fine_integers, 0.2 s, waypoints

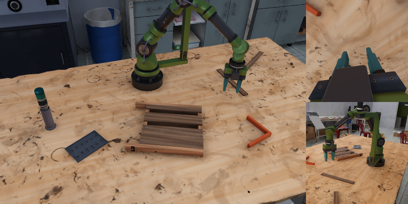R 281 332 81, 0 -1 -100, -49 -87 0, 48. Camera 1163 -335 857, -74 23 -64, 30 95 0
28074,33211,8071,30326,-8015,58,4845

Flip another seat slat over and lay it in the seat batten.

27565,37237,8071,31186,-4136,74,4845
